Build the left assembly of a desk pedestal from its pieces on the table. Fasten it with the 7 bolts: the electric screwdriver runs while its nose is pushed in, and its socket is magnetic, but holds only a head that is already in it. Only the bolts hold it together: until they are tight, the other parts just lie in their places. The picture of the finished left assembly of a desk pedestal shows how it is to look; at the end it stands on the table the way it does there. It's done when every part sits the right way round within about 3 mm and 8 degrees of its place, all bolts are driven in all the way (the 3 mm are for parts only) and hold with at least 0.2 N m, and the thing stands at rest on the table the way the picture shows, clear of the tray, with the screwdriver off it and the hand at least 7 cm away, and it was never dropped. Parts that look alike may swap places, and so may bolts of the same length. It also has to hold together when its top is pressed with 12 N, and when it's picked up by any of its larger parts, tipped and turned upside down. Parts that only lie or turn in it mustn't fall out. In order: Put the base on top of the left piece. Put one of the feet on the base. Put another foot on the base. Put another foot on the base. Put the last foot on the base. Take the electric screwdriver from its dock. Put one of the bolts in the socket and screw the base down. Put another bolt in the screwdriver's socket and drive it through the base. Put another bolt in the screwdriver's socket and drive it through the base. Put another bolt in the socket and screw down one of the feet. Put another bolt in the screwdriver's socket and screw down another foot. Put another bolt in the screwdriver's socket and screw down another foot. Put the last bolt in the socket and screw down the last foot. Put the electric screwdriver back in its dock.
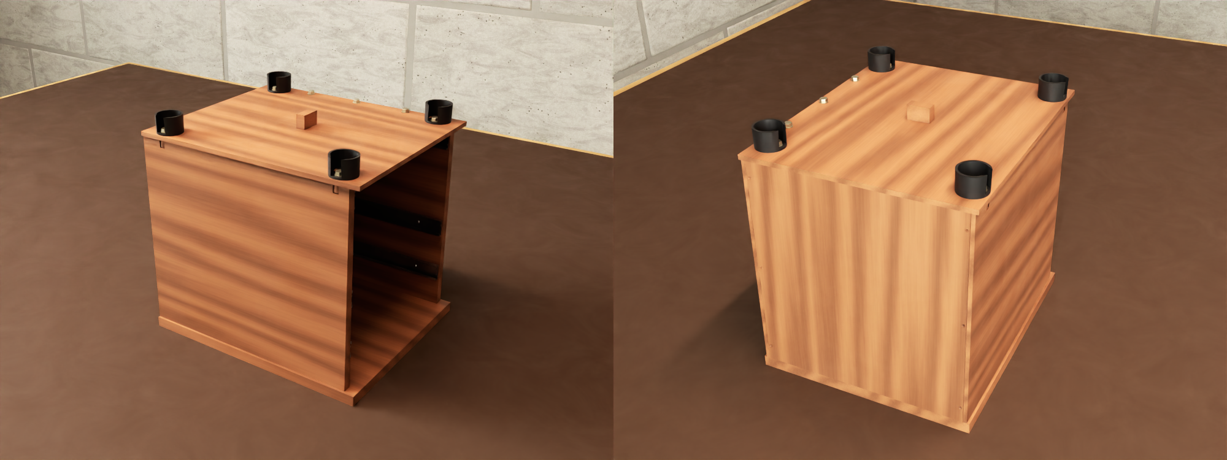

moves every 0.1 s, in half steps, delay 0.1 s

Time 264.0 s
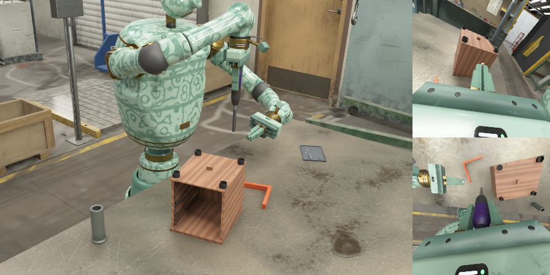C523 R527603587500600500465500406031e465574561 L540651599437514424422484561003e565646713

L460492463482502493500
L470496471491500496500
L482500481
L490500490
hold
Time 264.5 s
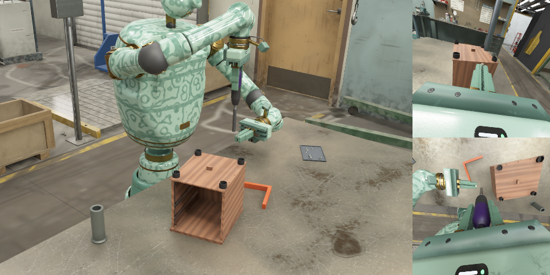C523 R527603587500600500465500406031e465574561 L531649590436505423423500564003e559651705

hold
hold
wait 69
R503500504
R505502507
R510506510
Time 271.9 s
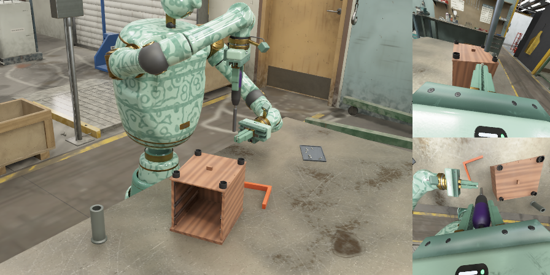C523 R528603587500600500465500406031e465574561 L530649589436505423423500564003e559651704

R512510512
R512512512
R510512510
R505514507
R501514504
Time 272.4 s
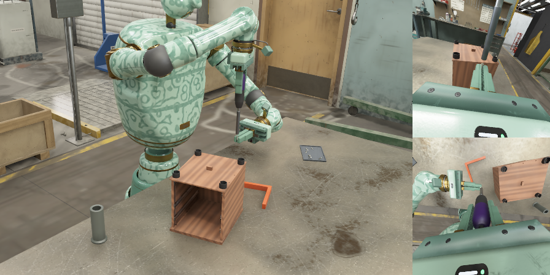C523 R531606590500600500465500406031e468576562 L530649589436505423423500564003e559651704

R500510502
R498508502
R498508502
R498508500
R500508500
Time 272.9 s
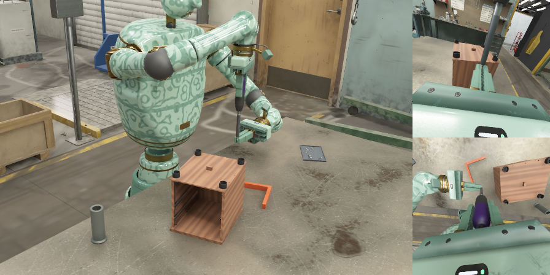C523 R531609590500600500465500406031e469578562 L531650590436505423423499564003e559651704

hold
R498506500
hold
hold
R500502500 L498496500498500502508
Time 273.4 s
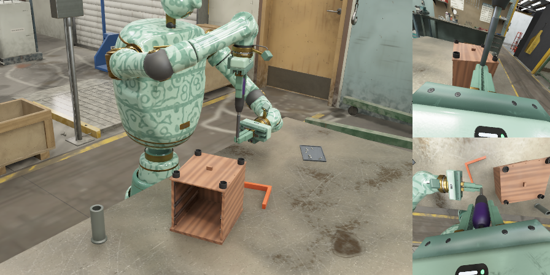C523 R531610590500600500465500406031e469579562 L530649589436506423423500564003e559651704

R500498502
R500496502
R500496502
hold
hold
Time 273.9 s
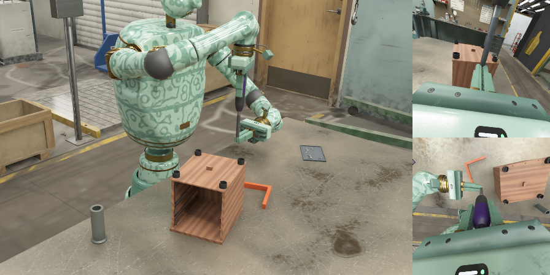C523 R531609590500600500465500406031e469578562 L530649589436505423423499564002e559651704

hold
R498498500
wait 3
R500498502
hold
hold
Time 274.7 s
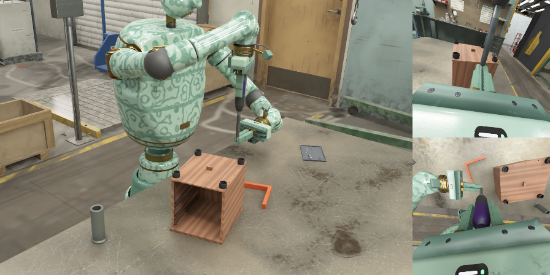C523 R531609590500600500465500406031e469578562 L530649589436504423423499564002e559651704

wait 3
L498498502500500500515
L498498502500500498507
hold
L498500500500500500500
hold
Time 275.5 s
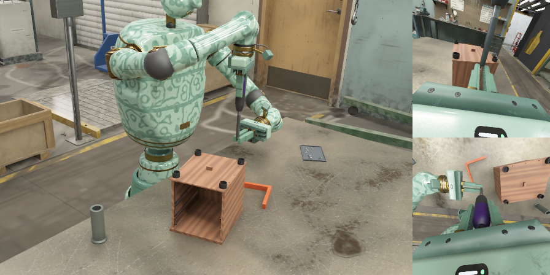C523 R531609590500600500465500406031e469578562 L530649590436505423423500564009e559651704

hold
hold
R498494500 L503498504
R498490500 L506498509
R497484496 L514500520502500498500
R498480488 L524504528503500495500
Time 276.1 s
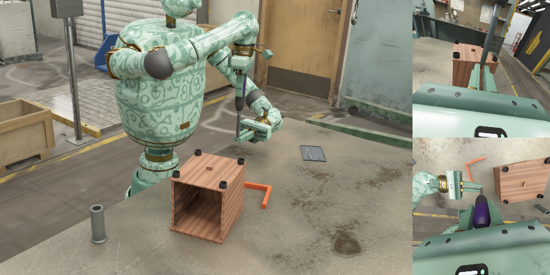C523 R531608590500600500465500406031e469577562 L531649590436505423423499564008e559651705

R494482471 L540512539508500490500
R492488451 L553520551513500483500
R490498429 L563530561520502476500
R491504414e473504485 L570538568523502473500
R490508404 L577540573527502470500
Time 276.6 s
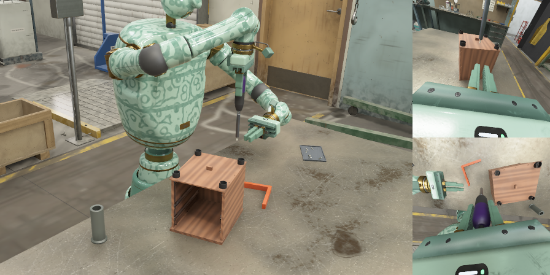C523 R530606580500600500466500406031e464575560 L542653601438520424423503564008e567645715

R487510403 L575540573526504468500
R488510405 L575540571526504468500
R490508406 L576542569527504470500
R490506414 L579542570529506470500
R491506424 L577538573528506468500
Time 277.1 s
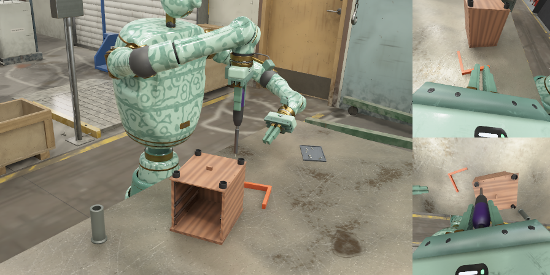C523 R527609554500600501465500406031e459575557 L562664620446552434426508567008e575631727

R493506444 L578536575528506468500
R495504464 L578536577529506470500
R499500484 L578536575529506470500
L578538575529506470500
L579538572529508470500
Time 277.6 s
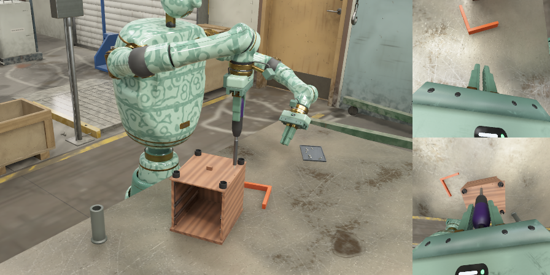C523 R526611541500600500465500406031e458575557 L583675640462580454432510573008e579621733

L583538571529508470500
L581538572529508472500
L578538575531506472500
L575536571531506472500
L572534567530508474500
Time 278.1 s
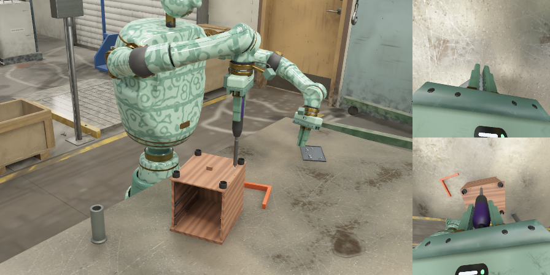C523 R526611541500600500465500406031e459575557 L605685659482596479439506579008e581615733

L562532557524508479500
L548530546519506482500
L530524529512502488500
L515516515507502495500
L503508506
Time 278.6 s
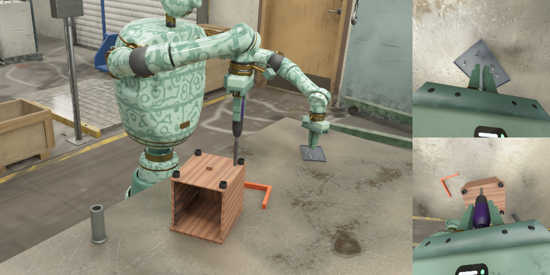C523 R526611541500600500465500406031e459575557 L619694673499600498444501583008e581614730

hold
L498500500
hold
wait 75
R498500500
R500504500
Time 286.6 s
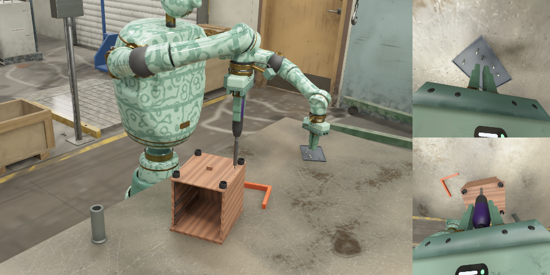C523 R526611541500600500465500406031e459575557 L620695673499600500444500583008e581615730

R502506500
R502508500
R500508500
R498508500
R498508500
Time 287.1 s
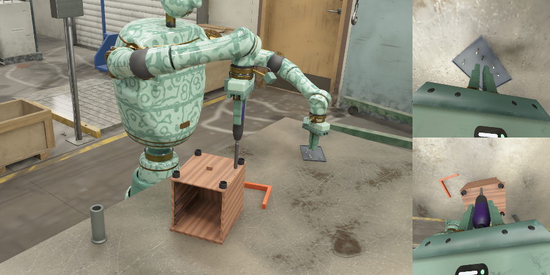C523 R527613540500600500465500406031e459577557 L620695673499600500444500583008e581615730

R498510502
R498508502
R498506500
R500502500
R498500502
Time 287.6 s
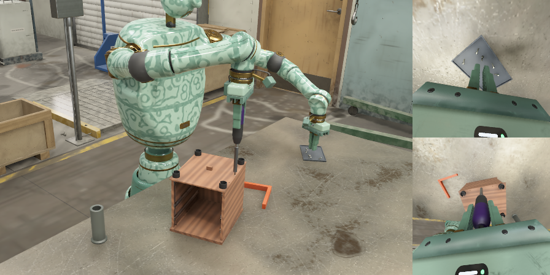C523 R526616540500600500465500406031e458579557 L620695673499600500444500583008e581615730

hold
hold
hold
R500500500
hold
R498500502
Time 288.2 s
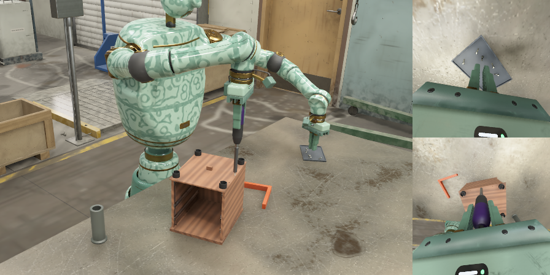C523 R527616540500600500465500406031e458579557 L620695673499600500444500583008e581615730

R496500503
hold
R498500498
R500500502
hold
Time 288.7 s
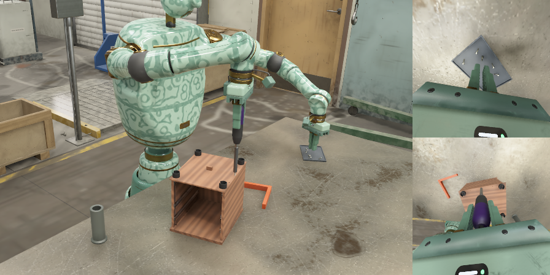C523 R526616540500600500465500406031e458579556 L620695673499600500444500583008e581615730

R496502503
hold
R498502498
R502502498
R498502502
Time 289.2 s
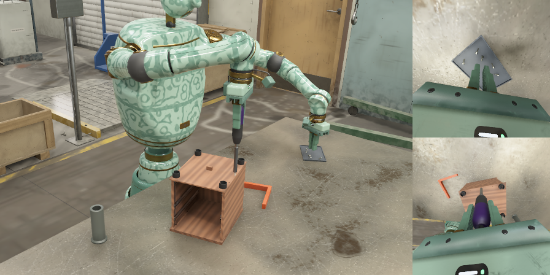C523 R526616540501600500465500406031e458579556 L620695673499600500444500583008e581615730

R497502505
R496502501
R497502496
R500502500
R503504504
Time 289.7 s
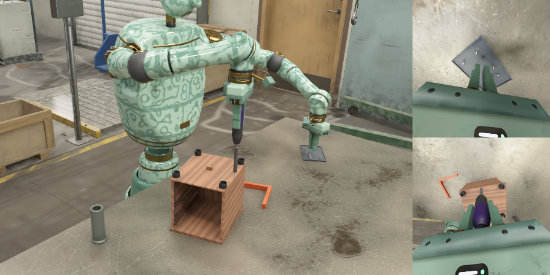C523 R526616540501600500465500406031e458579556 L620695673499600500444500583008e581615730

R500504502
R498506500
R496508501
R500498500500500500500
R500496500
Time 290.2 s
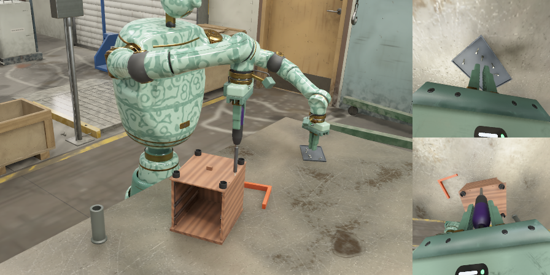C523 R526617541501600499465500406031e458579556 L620695673499600500444500583008e581615730

hold
hold
hold
hold
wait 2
R498498500
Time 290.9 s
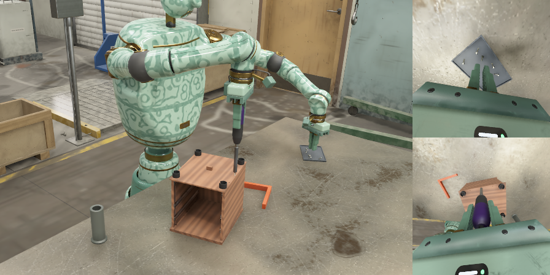C523 R526616541500600499465500406031e458579556 L620695673499600500444500583008e581615730

R498496500
R498494500
hold
hold
hold
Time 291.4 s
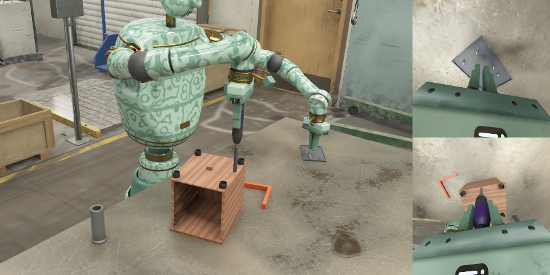C523 R526616540500600499465500406031e458578556 L620695673499600500444500583008e581615730

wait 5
R498498502
R501498504
hold
R498498502
hold
R498498498
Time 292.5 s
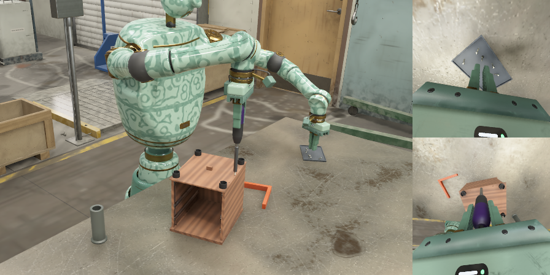C523 R526616541500600499465500406031e458578556 L620695673499600500444500583008e581615730

R500498500
hold
R498498502
R496498501
hold
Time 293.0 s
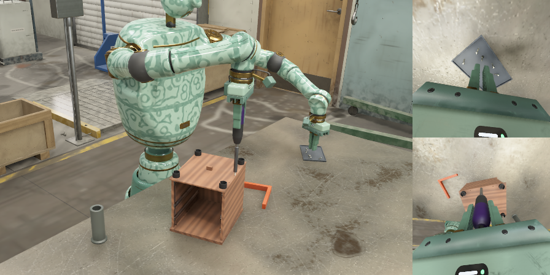C523 R526616541500600499465500406031e458578556 L620695673499600500444500583008e581615730

R500500502
hold
R497500505
R496500503502500500500
R497498496
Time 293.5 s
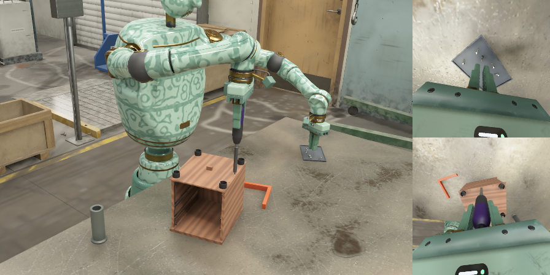C523 R526616541500600499466499406031e458579556 L620695673499600500444500583008e581615730

R500496498
R501498504
R499498506
R496498501
R496498499
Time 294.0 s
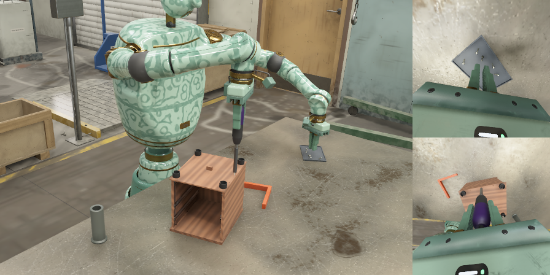C523 R526617541500600499465499406031e458579556 L620695673499600500444500583008e581615730

R500500500
hold
R498500502
R496500503
R496502501
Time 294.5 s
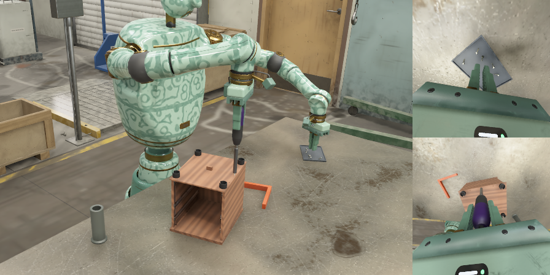C523 R526617541500600500465500406031e458579556 L620695673499600500444500583008e581615730

R498504500
R500504500
R500504500
R498508500
R498510500
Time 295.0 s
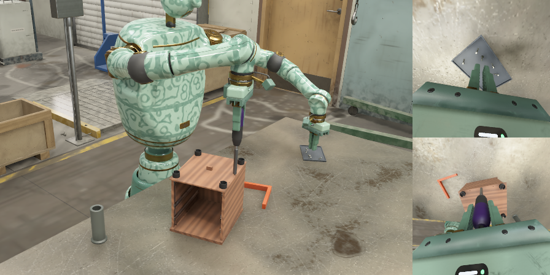C523 R526618541500600500465500406031e458580556 L620695673499600500444500583008e581615730

R500498500
R500496500
hold
hold
hold
hold
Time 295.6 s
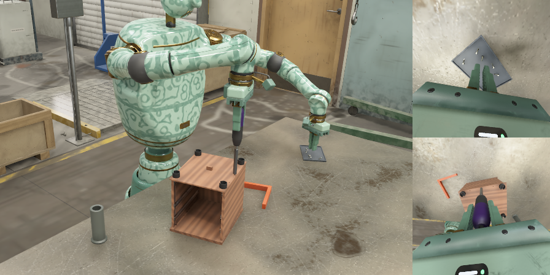C523 R526618541500600500465500406031e458579556 L620695673499600500445500583008e581615730

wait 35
R498502500
R498504500
R498506500
hold
R498506500
hold
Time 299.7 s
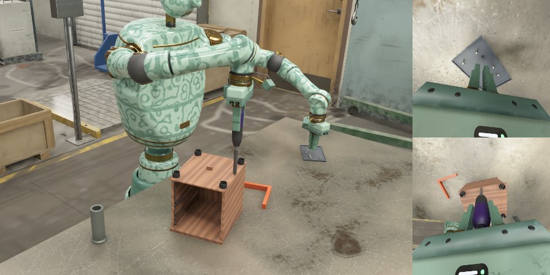C523 R526618541500600500465500406031e458580556 L620695673499600500444500583008e581615730

R498506500
R500506500
R500508500
hold
R498506500
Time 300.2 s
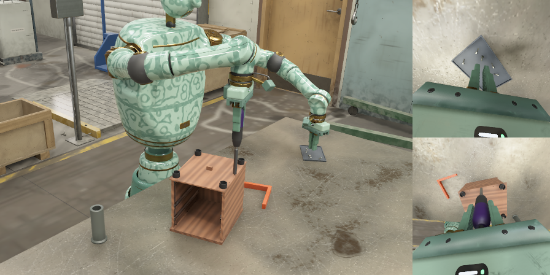C523 R526619541500600499465499406031e458580556 L620695673499600500444500583008e581615730

R498506500
hold
R498508500
hold
hold
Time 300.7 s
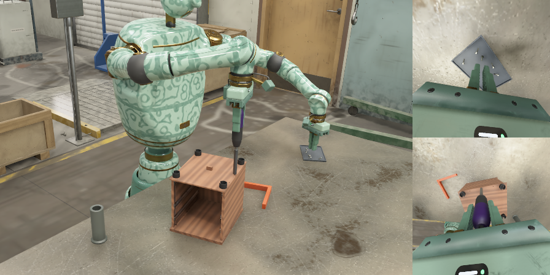C523 R526619541500600499465499406031e457580556 L620695673499600500445500583008e581615730

hold
hold
hold
R500508500
hold
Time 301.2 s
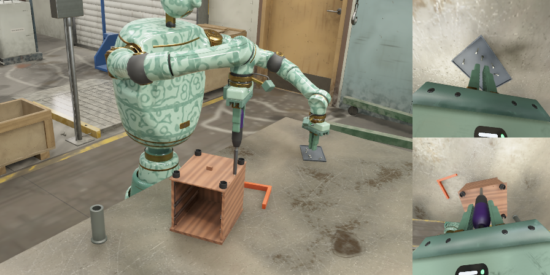C523 R526619541500600499465499406031e457580556 L620695673499600500444500583008e581615730

hold
hold
hold
hold
R498508500
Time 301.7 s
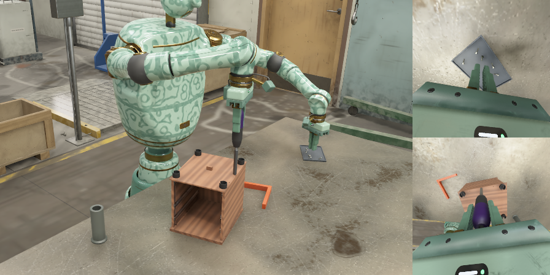C523 R526619541500600499465499406031e458580556 L620695673499600500444500583008e581615730

hold
hold
hold
hold
hold
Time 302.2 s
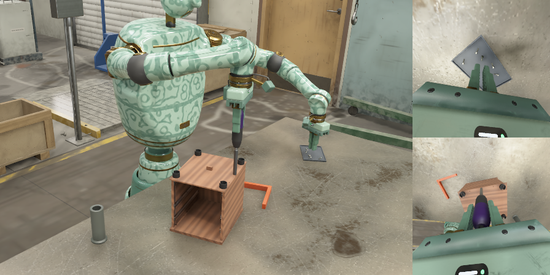C523 R526619541500600499465499406031e457580556 L620695673499600500444500583008e581615730

hold
R498508500
hold
hold
hold
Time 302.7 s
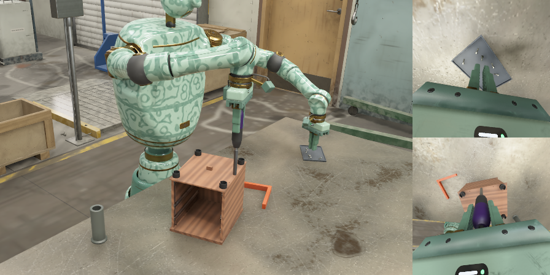C523 R526619541500600499465499406031e457581556 L620695673499600500444500583008e581615730

hold
hold
R500508500
hold
hold
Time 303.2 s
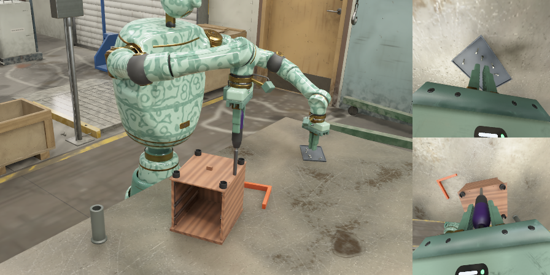C523 R526620541500600499465499406031e457581556 L620695673499600500444500583008e581615730

hold
hold
hold
hold
R498508500
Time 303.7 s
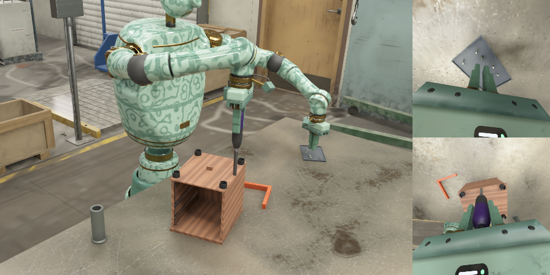C523 R526620541500600499466499406031e458581556 L620695673499600500444500583008e581615730

hold
hold
hold
hold
hold
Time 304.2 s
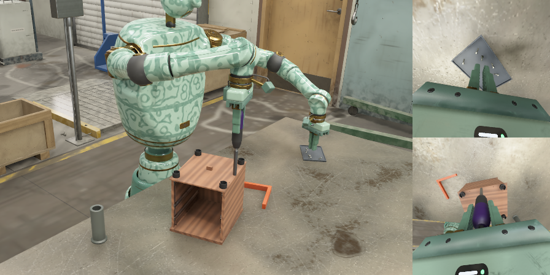C523 R526620541500600499465499406031e457581556 L620695673499600500444500583008e581615730

hold
hold
Re492442512
Le500500500
Re497476505
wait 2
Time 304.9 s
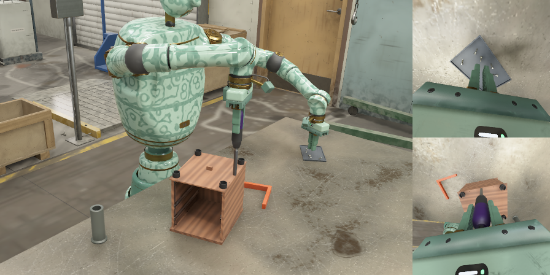C523 R526620541500600499466499406031e456574557 L620695673499600500444500583008e581615729

hold
hold
hold
hold
R498506500
hold
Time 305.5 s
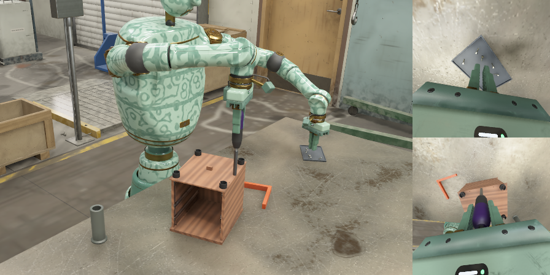C523 R526620541500600499466499406031e456573557 L620695673499600500444500583008e581614729

hold
hold
hold
hold
hold
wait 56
